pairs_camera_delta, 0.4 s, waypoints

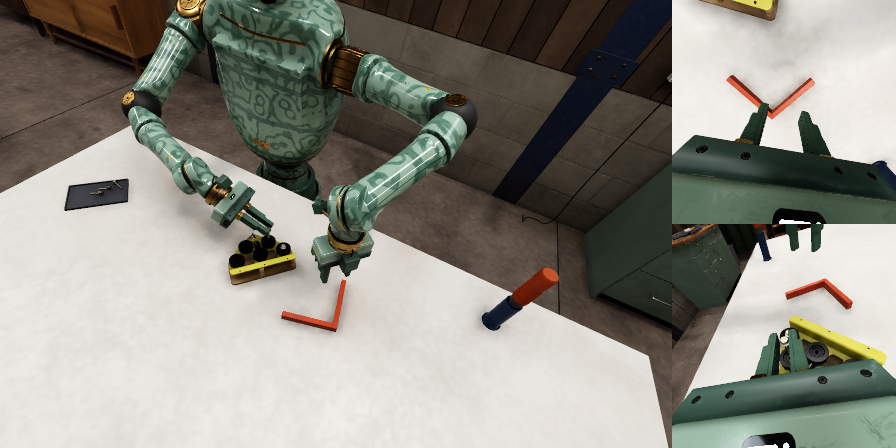R -175 8 778, 79 59 19, -35 68 -64, 14. L -1 108 676, -14 64 75, 91 -21 35, 43. Base. Camera 711, 14 -64 -75

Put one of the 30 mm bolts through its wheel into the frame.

R: position x=-2 y=+7 z=+8 rotation rx=-0.1 ry=+0.0 rz=+0.1 grip=-14 | L: position x=+0 y=+0 z=+0 rotation rx=+0.0 ry=-0.1 rz=+0.1
